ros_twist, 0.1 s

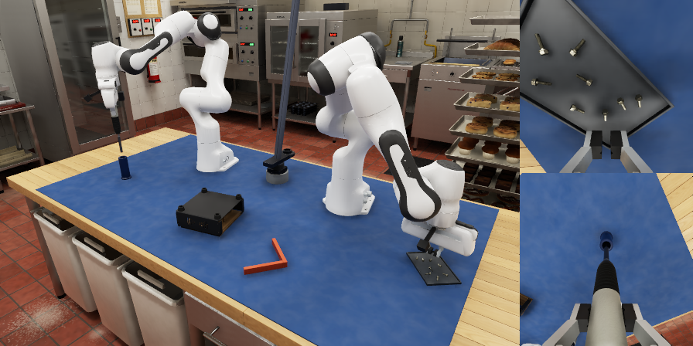R 379 -602 321, 0 0 -100, -61 -79 0, 30. L 210 721 32, 0 0 -100, -14 -99 0, 8. Camera 1257 891 717, -72 -57 -40, -61 79 -3

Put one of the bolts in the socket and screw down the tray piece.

right_twist: {linear: {x: 0.000, y: 0.000, z: 0.000}, angular: {x: 0.00, y: 0.00, z: 0.00}}
right_gripper: {position: 0.000}
left_twist: {linear: {x: 0.012, y: 0.000, z: -0.020}, angular: {x: -0.01, y: 0.01, z: 0.05}}
left_gripper: {position: 0.009}
